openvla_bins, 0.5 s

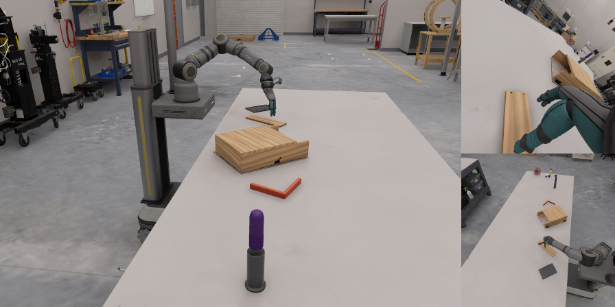R 210 -220 1863, 4 88 47, 9 46 -88, 76, tips 13 -5 105, 18 84 105, 3 84 105. Base. Camera 607, -1 -92 -40

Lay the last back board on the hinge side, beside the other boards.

123 126 133 124 190 161 240 128 128 128 128 128 128 128 128 128 128 128 128
